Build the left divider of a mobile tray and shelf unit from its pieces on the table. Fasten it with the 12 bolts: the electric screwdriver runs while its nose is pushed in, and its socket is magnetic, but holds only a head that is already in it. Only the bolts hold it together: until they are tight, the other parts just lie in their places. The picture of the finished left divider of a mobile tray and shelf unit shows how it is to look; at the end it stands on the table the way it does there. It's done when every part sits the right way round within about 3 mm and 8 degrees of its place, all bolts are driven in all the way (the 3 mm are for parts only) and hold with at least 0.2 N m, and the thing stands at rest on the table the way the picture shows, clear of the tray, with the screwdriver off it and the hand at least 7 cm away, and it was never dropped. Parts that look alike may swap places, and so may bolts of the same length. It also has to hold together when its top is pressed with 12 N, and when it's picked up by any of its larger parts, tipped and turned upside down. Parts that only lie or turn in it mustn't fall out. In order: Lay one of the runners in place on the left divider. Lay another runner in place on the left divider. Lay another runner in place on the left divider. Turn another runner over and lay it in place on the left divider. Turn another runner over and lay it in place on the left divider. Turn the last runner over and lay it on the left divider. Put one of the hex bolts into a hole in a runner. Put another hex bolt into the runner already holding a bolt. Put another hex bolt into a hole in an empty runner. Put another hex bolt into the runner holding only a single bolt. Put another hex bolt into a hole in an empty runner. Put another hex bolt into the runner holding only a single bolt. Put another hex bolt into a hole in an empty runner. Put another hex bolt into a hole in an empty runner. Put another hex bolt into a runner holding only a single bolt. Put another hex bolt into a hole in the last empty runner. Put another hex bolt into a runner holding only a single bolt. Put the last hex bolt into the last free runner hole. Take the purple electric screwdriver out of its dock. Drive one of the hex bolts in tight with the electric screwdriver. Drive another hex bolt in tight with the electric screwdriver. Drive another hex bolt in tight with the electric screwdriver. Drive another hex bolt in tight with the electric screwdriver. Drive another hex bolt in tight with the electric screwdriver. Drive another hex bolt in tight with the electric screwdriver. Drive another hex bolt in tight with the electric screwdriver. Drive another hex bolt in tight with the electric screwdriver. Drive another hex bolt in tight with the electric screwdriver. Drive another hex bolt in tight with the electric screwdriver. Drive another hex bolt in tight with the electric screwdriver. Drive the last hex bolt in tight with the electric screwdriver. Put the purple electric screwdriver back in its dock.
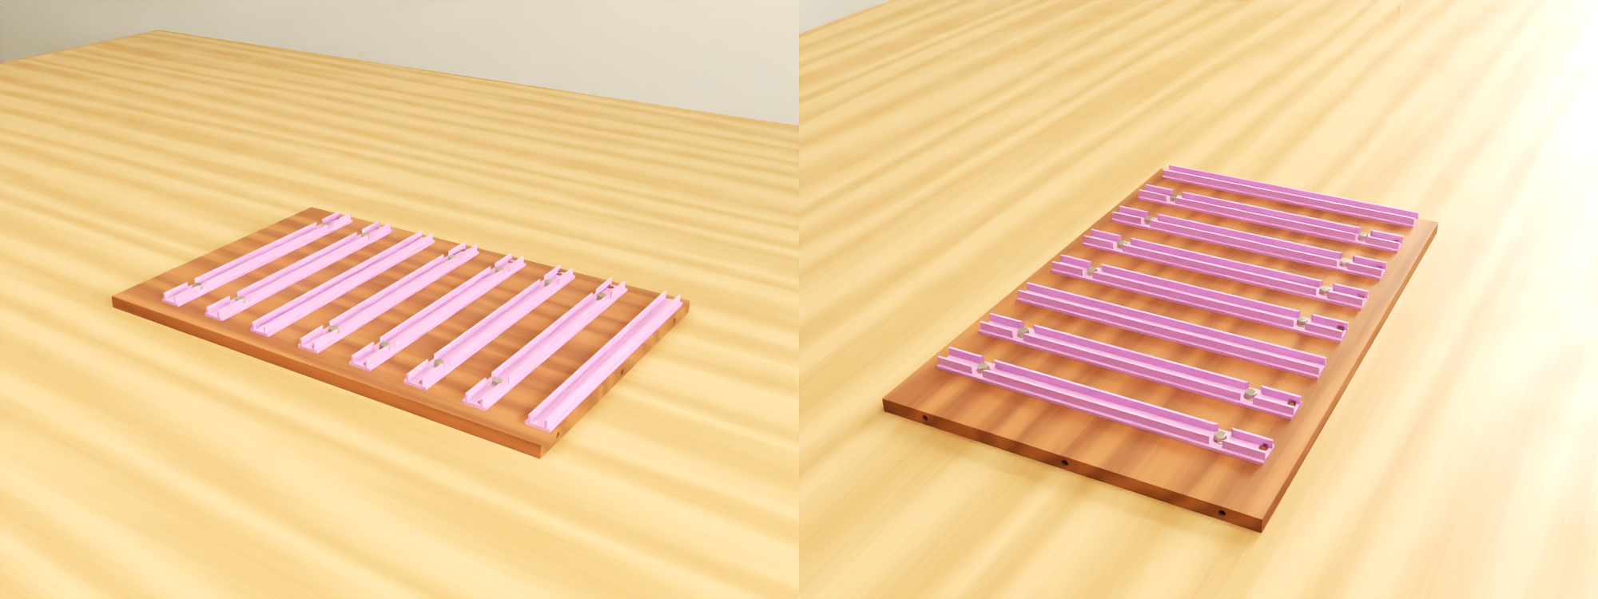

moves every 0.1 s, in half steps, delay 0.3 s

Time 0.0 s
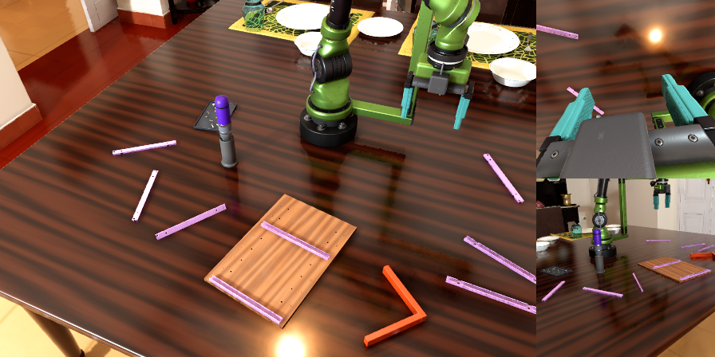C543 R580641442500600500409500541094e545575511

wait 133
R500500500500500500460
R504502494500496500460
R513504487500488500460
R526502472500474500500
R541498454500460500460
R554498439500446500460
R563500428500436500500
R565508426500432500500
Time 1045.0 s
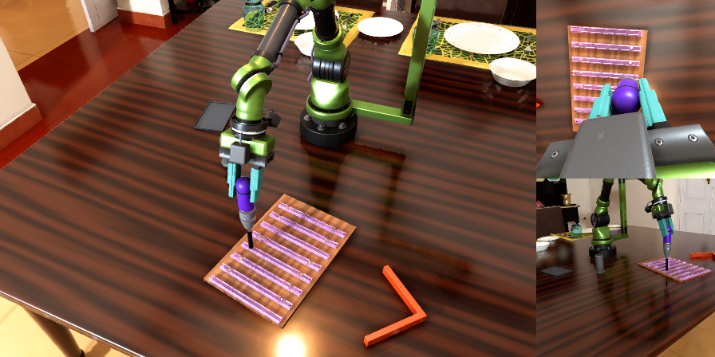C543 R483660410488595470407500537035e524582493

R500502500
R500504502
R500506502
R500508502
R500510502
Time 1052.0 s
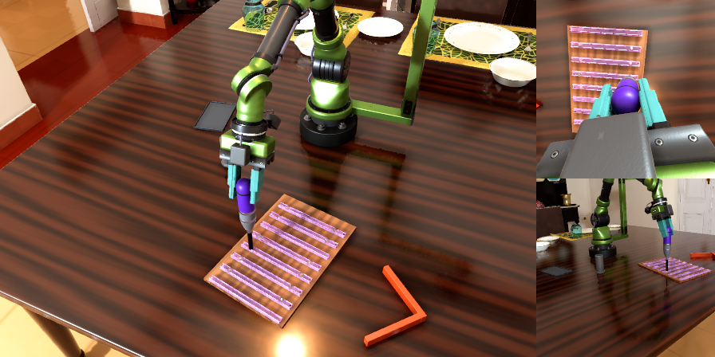C543 R483661410487594470407499537035e524582493

R529502478515500519500
R527504480513500517500
R519502487507500512500
R508500495
hold
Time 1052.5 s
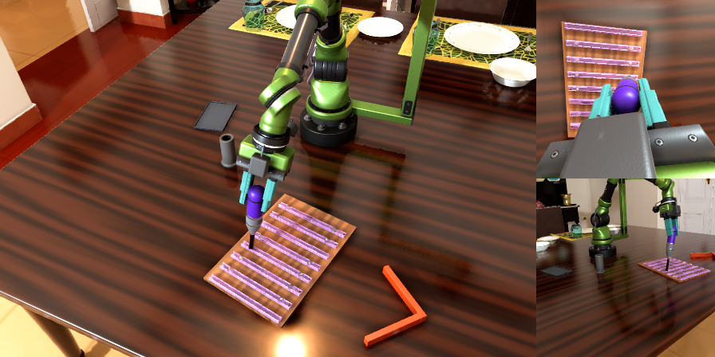C543 R489662405474595481408482536035e529584487

hold
hold
R502500496500498500500
R512502493504498506500
R523504487509500515500
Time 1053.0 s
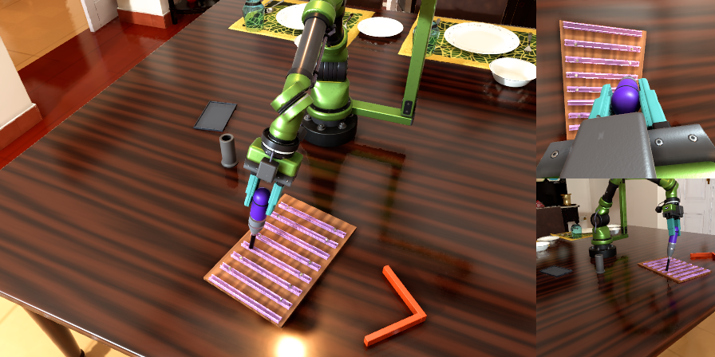C543 R491662404470594483409477536035e531585485

R529508482513500519500
R527512480513500519500
R525512484513500517500
R521512487509500515500
R515508491507500510500
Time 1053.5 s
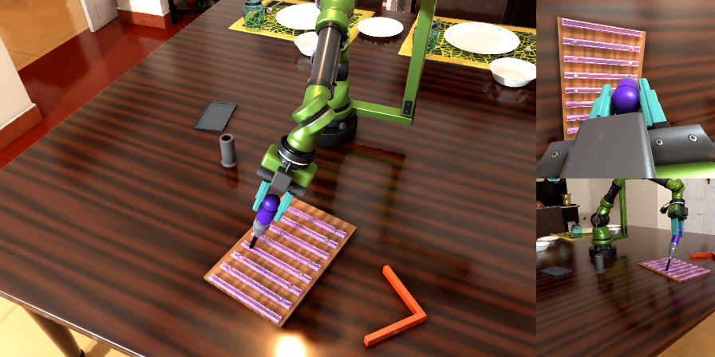C543 R495664401460591490412465533035e534588480

R508506495
R502502496502500500500
R502498498
R504494498
R504488498
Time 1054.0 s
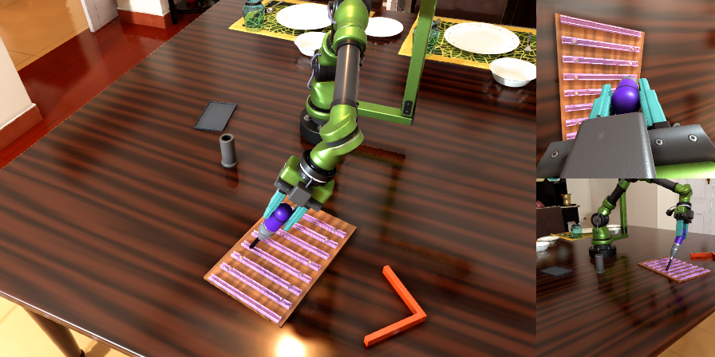C543 R499666399450587497417453530035e540593474

R502486498498500498500
R496484502494500494500
R482478505491500487500
R471474510487498481500
R459474513480498471500
